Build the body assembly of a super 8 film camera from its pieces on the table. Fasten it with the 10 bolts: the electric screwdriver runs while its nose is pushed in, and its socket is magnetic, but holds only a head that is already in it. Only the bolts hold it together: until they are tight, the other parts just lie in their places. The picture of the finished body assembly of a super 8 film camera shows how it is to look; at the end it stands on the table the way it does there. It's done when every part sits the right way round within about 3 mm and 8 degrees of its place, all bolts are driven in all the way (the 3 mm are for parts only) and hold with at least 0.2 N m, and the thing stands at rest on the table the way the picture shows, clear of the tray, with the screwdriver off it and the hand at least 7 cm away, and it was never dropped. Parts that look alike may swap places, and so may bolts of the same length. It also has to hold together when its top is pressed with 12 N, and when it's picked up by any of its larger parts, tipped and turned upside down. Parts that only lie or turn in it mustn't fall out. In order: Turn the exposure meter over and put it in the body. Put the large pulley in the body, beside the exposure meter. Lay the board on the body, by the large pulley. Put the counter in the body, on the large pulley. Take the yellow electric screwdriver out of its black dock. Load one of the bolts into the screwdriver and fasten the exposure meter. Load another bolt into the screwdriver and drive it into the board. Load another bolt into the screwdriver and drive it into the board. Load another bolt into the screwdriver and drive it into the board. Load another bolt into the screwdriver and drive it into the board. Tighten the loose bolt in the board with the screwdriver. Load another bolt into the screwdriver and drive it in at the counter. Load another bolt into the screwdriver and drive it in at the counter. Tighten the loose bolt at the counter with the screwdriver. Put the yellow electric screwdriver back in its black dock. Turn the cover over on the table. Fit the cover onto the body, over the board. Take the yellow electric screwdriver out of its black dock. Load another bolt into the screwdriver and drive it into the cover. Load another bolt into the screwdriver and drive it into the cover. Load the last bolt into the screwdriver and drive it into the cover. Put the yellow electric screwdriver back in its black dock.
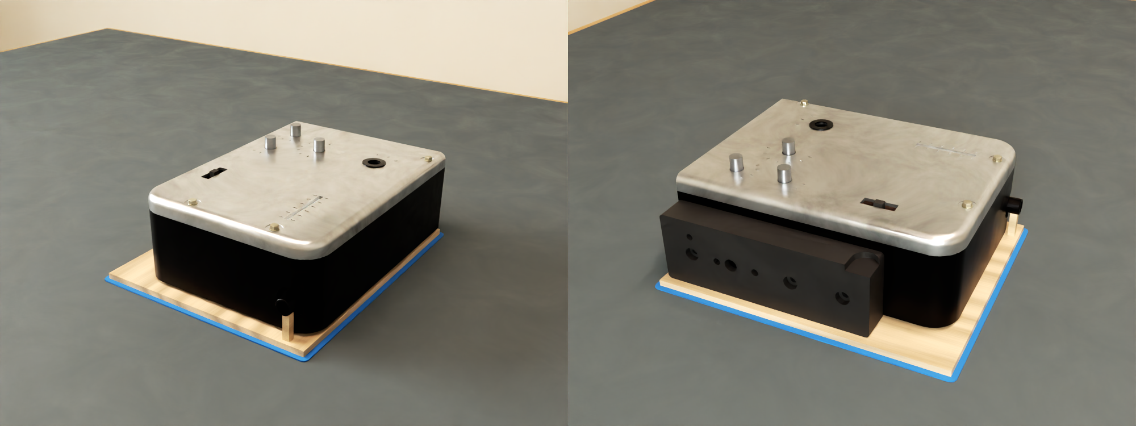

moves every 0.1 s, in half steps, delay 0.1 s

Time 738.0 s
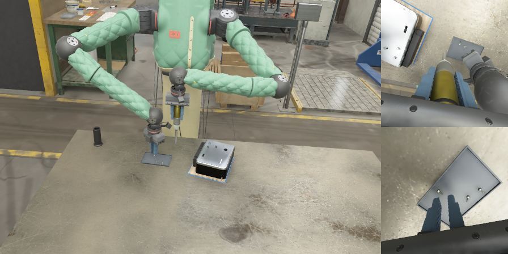C531 R466755605500600499571500430014e366626630 L494699599498600500400498506034e615659627

hold
hold
hold
hold
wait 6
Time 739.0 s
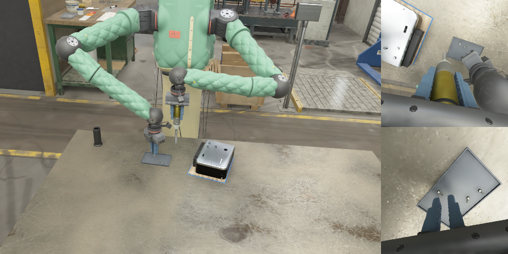C531 R466755605500600499571499430014e366626630 L494699599498600500400498506034e615659627

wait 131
R502496502500496500500
R502494502500490502500
R502490502500478502500
R502488502500462500500
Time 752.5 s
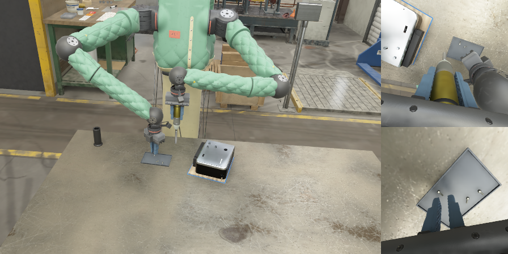C531 R466755605500600499574500432014e366626630 L494699599498600500400498506034e615659627

R502490502500452500500e495516505
R502498502500448500500e493528507
R499506504500452500500
R500508502500464500500
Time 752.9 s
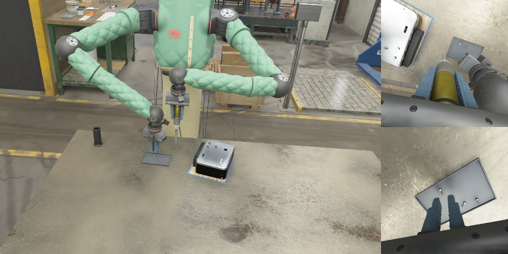C531 R466754605500600499591500459014e365627630 L494699599498600500400498506034e615659627

R500504502500480500500
R500504502500492500500
hold
hold
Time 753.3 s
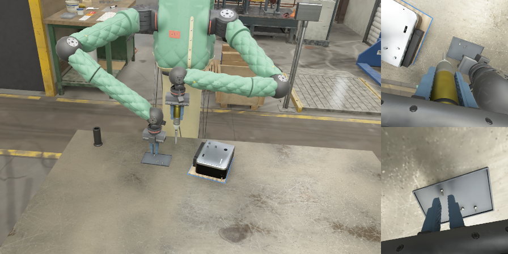C531 R466755605500600499597499476014e366627630 L494699599498600500400498506034e615659627

R501496504
hold
hold
hold
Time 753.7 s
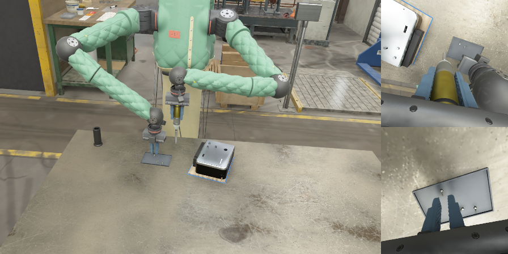C531 R466755606500600499597499476014e366627630 L494699599498600500400498506034e615659627

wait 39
R500500502500500500496
R500502502500502500500
R498506502500504500495
R498514502500506500500
R497518504498506500500
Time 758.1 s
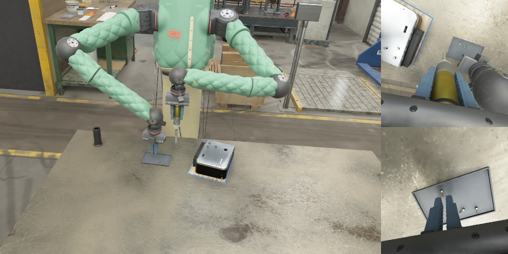C531 R466757605501600500597499474007e366628630 L494699599498600500400498506034e615659627

R497516504498506500500
R498510502
R500508502
hold
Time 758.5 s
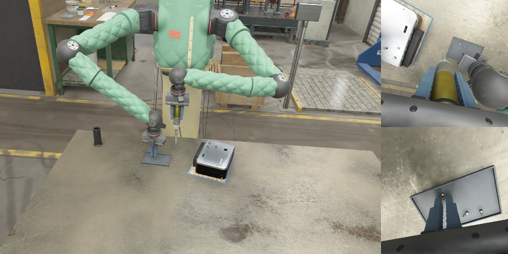C531 R465760606501600499596499471007e366631630 L494699599498600500400498506034e615659627

R501502504
R502500502500500500493
R500500502
hold
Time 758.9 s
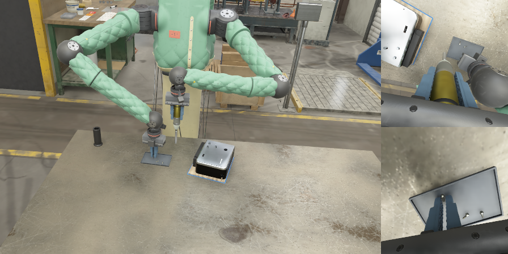C531 R466761606501600499596499471002e366631630 L494699599498600500400498506034e615659627

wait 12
R502494502
R502488502500502498500
R506476501502510490500
R510466500501518480500
